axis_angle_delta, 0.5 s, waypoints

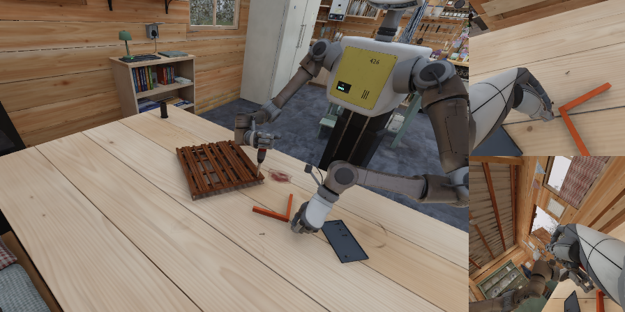R 565 40 233, -49 85 21, 84 40 36, 0, tips 25 82 120, 25 84 100, 6 44 76, -12 37 70. L 638 236 23, 0 -38 -93, -82 -54 22, 0, tips 19 -44 122, 20 -55 123, 7 -49 69, -11 -46 61. Base. Camera 1104 475 605, -50 -65 -57, -83 55 9

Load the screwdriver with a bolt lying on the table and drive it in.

right position: 0.1 0.0 0.8; rotation: 0.69 0.72 0.04 1.2; gripper: 0.0; thumb: 0.3 1.4 -1.1; index: 0.0 -0.6 -0.1; middle: 0.0 0.1 -0.4; ring: -0.1 0.2 -0.5
left position: 0.6 0.7 1.2; rotation: -0.78 -0.62 0.02 1.4; thumb: 0.0 -0.3 -0.1; index: 0.1 0.6 -0.3; middle: 0.0 0.0 0.0; ring: 0.0 0.0 0.0
base: 0.0 0.0 0.0
